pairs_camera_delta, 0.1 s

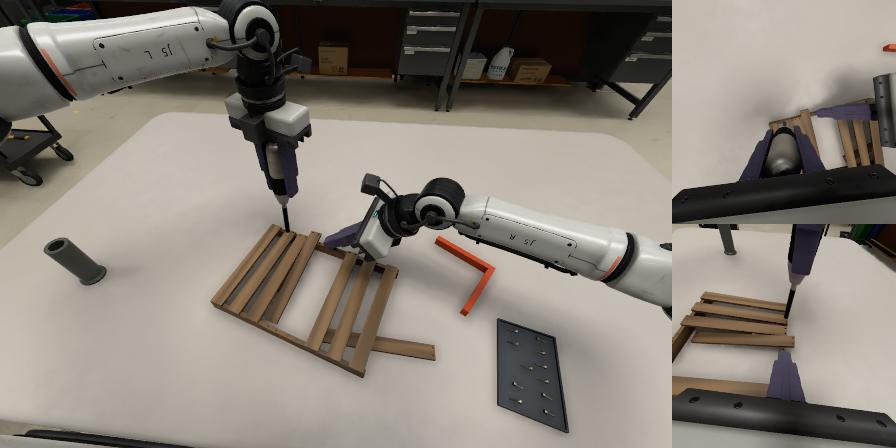R -9 39 590, -63 27 73, 41 -68 60, 0. L -105 -75 533, 1 64 77, 87 38 -32, 36. Base. Head 6 48. Camera 506, 0 -67 -74

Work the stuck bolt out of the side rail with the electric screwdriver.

R: position x=+2 y=+13 z=+11 rotation rx=-1.1 ry=+1.0 rz=-1.0 | L: position x=+0 y=+0 z=+0 rotation rx=-0.1 ry=+0.1 rz=+0.0 grip=-35 | base forward=+0 left=+0 turn_left=+0.0
